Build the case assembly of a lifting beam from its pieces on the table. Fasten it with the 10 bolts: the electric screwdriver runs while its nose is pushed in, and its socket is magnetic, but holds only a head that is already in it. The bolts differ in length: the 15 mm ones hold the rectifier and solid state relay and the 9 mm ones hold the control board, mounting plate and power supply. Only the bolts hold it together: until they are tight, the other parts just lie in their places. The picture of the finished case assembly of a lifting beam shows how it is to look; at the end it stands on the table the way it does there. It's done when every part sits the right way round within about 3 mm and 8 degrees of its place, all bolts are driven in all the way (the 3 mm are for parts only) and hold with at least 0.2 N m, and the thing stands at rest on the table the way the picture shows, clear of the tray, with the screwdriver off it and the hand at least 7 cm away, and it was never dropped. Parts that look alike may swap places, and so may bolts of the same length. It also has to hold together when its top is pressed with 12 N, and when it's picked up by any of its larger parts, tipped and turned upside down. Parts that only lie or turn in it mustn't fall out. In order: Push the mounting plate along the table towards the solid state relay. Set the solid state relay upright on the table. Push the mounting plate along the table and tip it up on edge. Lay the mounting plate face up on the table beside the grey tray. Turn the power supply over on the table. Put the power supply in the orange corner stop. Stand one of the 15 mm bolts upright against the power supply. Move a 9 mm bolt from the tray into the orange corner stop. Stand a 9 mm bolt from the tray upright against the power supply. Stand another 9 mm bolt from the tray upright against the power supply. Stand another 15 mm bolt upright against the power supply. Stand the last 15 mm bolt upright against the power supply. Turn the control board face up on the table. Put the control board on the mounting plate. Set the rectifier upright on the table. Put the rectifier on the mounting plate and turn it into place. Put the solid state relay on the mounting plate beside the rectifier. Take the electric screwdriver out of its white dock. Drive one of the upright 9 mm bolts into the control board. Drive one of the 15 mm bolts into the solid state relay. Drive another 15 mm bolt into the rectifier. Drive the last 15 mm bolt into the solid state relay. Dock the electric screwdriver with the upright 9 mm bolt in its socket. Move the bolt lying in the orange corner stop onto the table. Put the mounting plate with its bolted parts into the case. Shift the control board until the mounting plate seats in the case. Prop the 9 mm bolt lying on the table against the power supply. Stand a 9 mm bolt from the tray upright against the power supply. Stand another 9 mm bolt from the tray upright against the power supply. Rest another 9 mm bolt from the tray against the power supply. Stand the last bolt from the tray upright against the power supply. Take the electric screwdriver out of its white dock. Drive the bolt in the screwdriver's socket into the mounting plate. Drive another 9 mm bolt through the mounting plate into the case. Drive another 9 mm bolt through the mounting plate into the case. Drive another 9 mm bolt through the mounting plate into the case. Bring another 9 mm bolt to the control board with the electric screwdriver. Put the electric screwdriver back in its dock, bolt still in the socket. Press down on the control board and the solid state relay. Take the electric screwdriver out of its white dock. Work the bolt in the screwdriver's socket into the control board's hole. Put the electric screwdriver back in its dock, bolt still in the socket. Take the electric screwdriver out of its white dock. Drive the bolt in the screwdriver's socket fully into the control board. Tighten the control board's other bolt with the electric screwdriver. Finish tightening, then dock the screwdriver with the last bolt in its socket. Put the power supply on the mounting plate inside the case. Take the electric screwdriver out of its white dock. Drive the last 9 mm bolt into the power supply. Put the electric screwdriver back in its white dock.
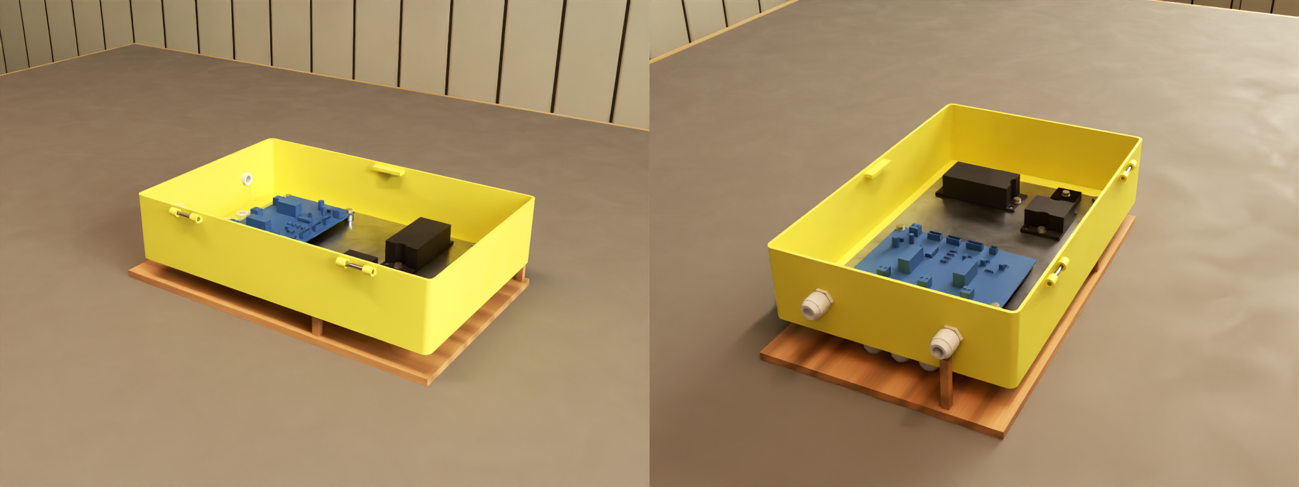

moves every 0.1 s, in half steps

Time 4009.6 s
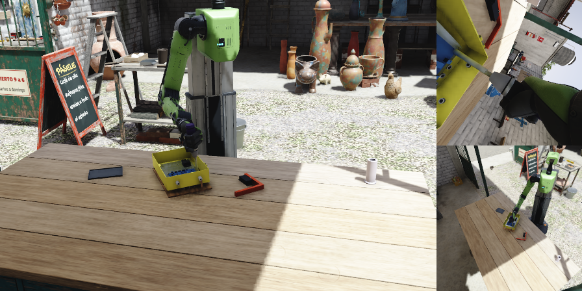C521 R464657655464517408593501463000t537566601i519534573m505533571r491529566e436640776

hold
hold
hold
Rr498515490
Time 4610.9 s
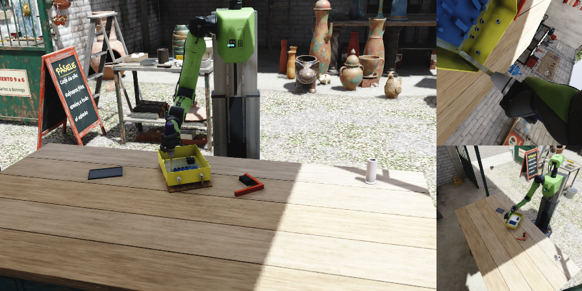C521 R437655657432514428573519434000t537565601i520535572m505534571r491530567e456640780

R504492503
R504494503t497507497
Rm500508485
hold
Rr499512482
hold
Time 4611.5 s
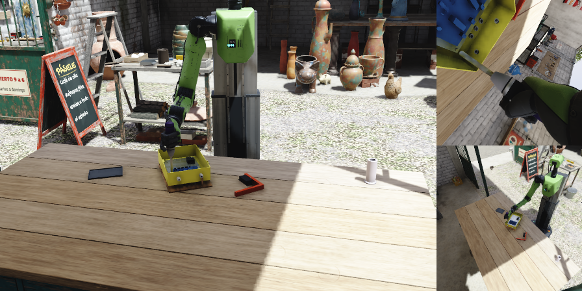C521 R437654657432514428573519434000t537565603i520535572m505534571r491530567e456640780

hold
Rt496508495i502510482m501508485
hold
hold
hold
Rr499512483
hold
hold
hold
Rm500508485
Rt497508495
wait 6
R503494501e503488501
R503482501e503476501
R504464500e503462501
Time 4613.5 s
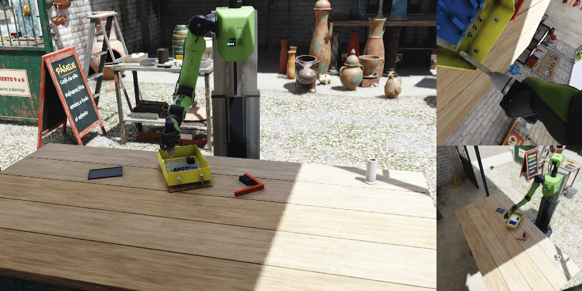C521 R437653657432514428573519434000t537565602i520535572m506534571r491530567e456638780

R505450502t498507495e503452501
R504442503e503444501
R504444503e501442502
R503452501e503446501
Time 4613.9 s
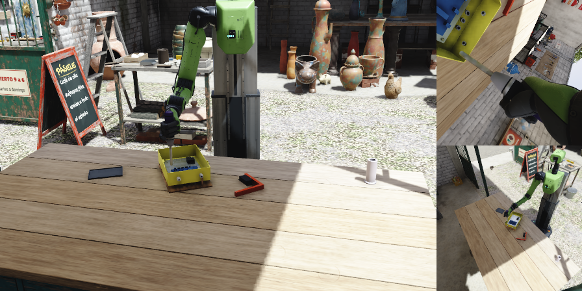C521 R438642657432514428573519434000t537566601i520535572m506534571r491530567e456628780

R503466501e503458501
hold
hold
Rm499508485
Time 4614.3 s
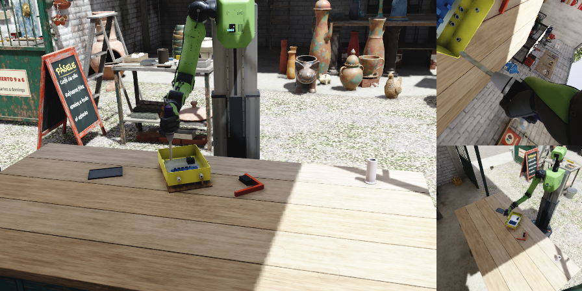C521 R438638657432514428573519434000t537566601i520535572m506534571r491530567e456623780

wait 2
Ri502510481
B500500499
R495498504t497506496 B500500490
R474498515502502499500m500508485 B500500475
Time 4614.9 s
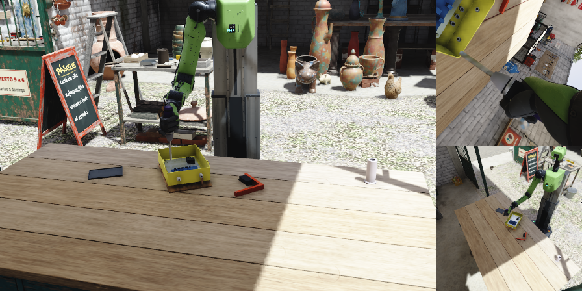C521 R436638658431514429572519434000t537566601i520535572m505534571r491530567e456623780

R447498529504506498500 B500500462
R444496535503506496500t497506497 B500500461
R473496522 B500500474
R520498491500498500500m501508485
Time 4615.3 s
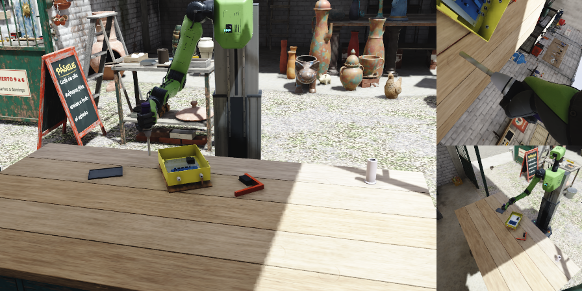C521 R411638673423515439563519425000t537565601i520535572m505534571r491530567e445621791

R556500465500494500500
R560498463500494500500
R538498478
R515498495
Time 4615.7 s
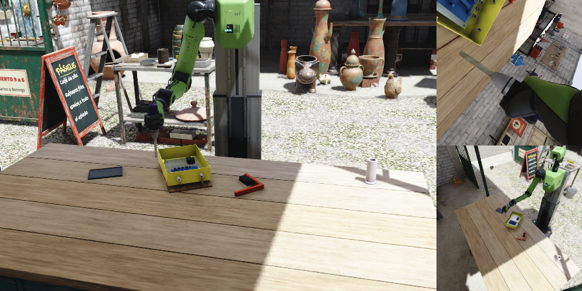C521 R421638666424514436566519427000t537565601i520535572m506534571r491530567e452623787

Rt497506497
hold
R507500501
hold
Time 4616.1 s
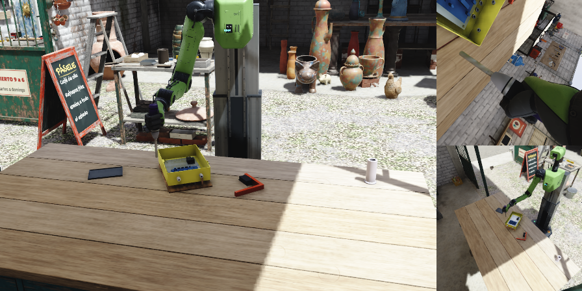C521 R421638666425514436566519427000t537565602i520535572m506534571r491530567e452623786

hold
R499498503
Rm500508484
R503502501
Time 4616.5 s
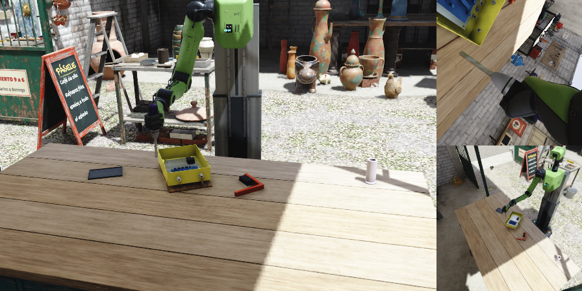C521 R420638667425514436566519427000t537565602i520535572m506534571r491530567e452623786

R504504500r499512484
hold
hold
hold
hold
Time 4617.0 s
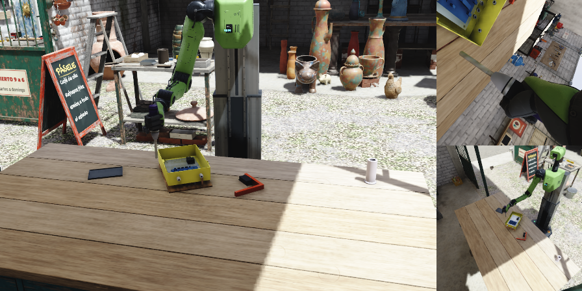C521 R420638666425514436566519427000t537565602i520535572m506534571r491530567e452623786

hold
Rm500508485
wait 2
R504498509
R504496527
R501494548500498500500i502510482
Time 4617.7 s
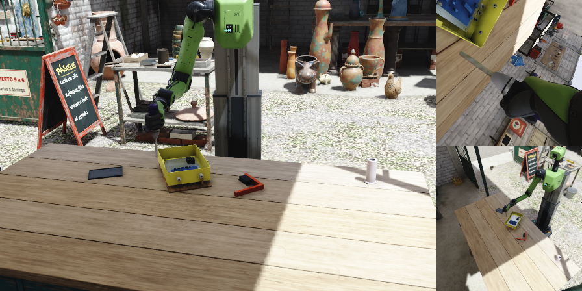C521 R421638670425514436566519427000t537565602i520535572m505534571r491530567e452623789

R501492568t497507496
R503492581500496500500
R508496591500494500500
R510502595500490500500
